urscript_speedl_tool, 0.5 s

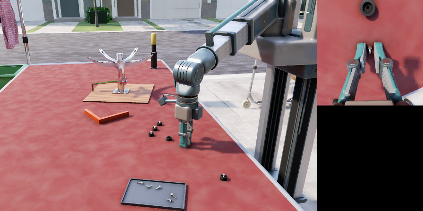R 88 441 815, 0 100 0, 57 0 82, 13. Base. Camera 456, 0 36 93, 100 0 0

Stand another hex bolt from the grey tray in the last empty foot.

speedl(in_tool([0.020, 0.001, -0.009, 0.00, -0.03, 0.00]), a=5)
rq_move(223)
set_base([0.000, 0.000, 0.000])
